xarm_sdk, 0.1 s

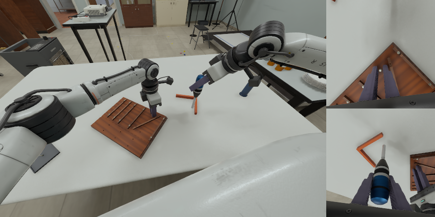R 461 -299 186, 51 18 -84, -33 94 0, 37. L 496 -98 30, 1 0 -100, -100 -6 -1, 14. Base. Head -20 50. Camera 143 -26 496, 60 -22 -77, -34 -94 0
right.set_servo_cartesian([460.9, -299.2, 185.6, -180.0, 33.0, -160.7])
right.set_gripper_position(248)
left.set_servo_cartesian([495.7, -98.1, 30.4, -179.6, -0.1, -86.5])
left.set_gripper_position(93)
base.move(0.0, 0.0, 0.0)
head.move(-19.9, 50.1)

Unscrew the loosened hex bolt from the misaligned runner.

right.set_servo_cartesian([460.6, -299.2, 186.7, -180.0, 33.0, -160.7])
right.set_gripper_position(182)
left.set_servo_cartesian([495.7, -98.1, 31.4, -179.7, -0.1, -86.7])
left.set_gripper_position(140)
